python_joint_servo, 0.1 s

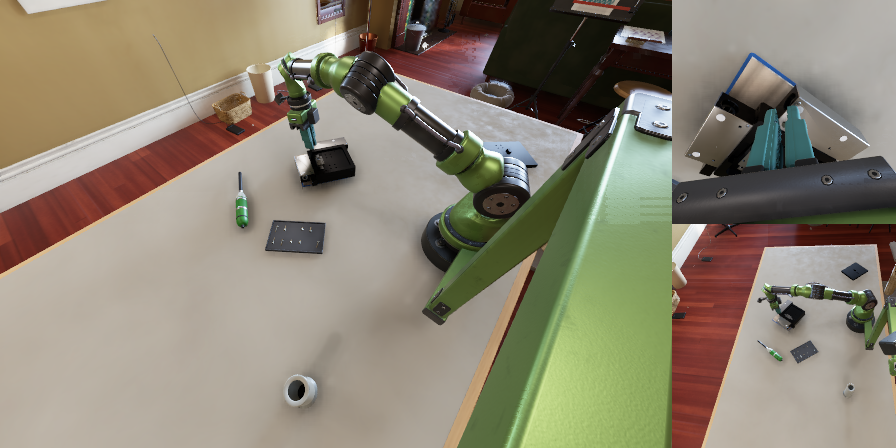R joints -19 62 -43 59 5 96 119, 533 -21 59, -14 -6 -99, 26 -96 2, 10. Camera 28 444 537, 38 -45 -81, -76 -65 0
arm.servo_j([-0.328, 1.074, -0.757, 1.021, 0.079, 1.669, 2.069])
arm.gripper.move(0.010)

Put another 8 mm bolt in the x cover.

arm.gripper.move(0.021)
